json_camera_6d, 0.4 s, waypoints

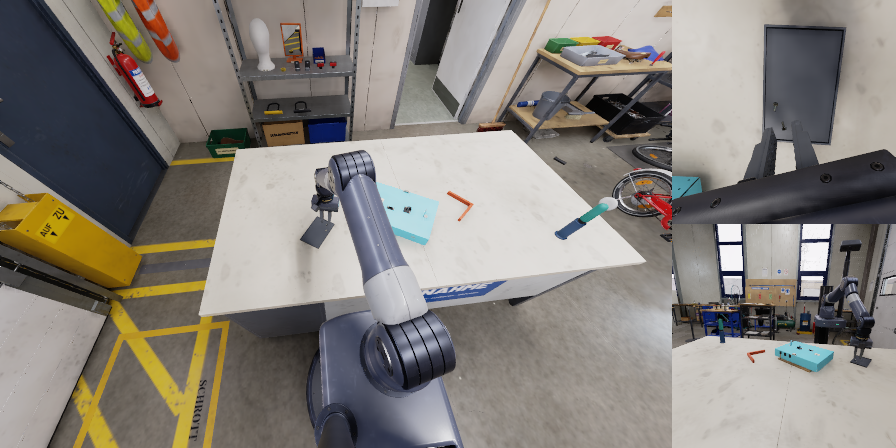R -45 -19 997, -2 70 72, -99 -12 9, 21. Base. Head -6 54. Camera 842, 0 -59 -81
{"arm": {"position": [-0.045, -0.019, 0.997], "rotation": [-0.146, 0.706, -0.693, -0.989, -0.118, 0.089], "gripper": 0.021}, "base": [0.000, 0.000, 0.000], "head": [-0.103, 0.941]}

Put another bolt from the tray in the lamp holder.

{"arm": {"position": [-0.045, -0.013, 1.004], "rotation": [-0.147, 0.704, -0.695, -0.989, -0.121, 0.087], "gripper": 0.021}, "base": [0.000, 0.000, 0.000], "head": [-0.104, 0.941]}
